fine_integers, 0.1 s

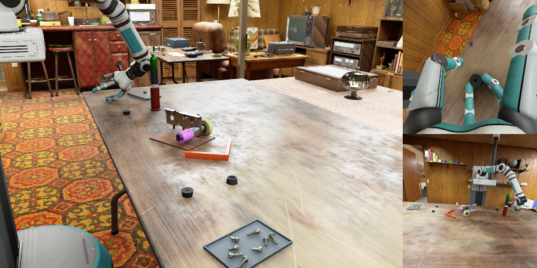R 407 439 37, -70 40 -59, 51 -29 -81, 52, tips 0 -33 147, 113 -37 129, 20 27 147, -21 28 147, -112 -37 129. Base. Camera 177 -1259 437, 37 86 -35, 92 -39 0
40730,43934,3737,-19581,-11322,5750,5150,0,-3279,14657,11280,-3674,12921,2036,2672,14703,-2139,2754,14663,-11244,-3657,12921,0,0,0

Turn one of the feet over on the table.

40744,43927,3753,-19576,-11317,5747,4219,0,-2679,14357,10780,-3474,13321,1636,2172,14404,-1739,2354,14464,-10743,-3457,13421,6,-1,-1
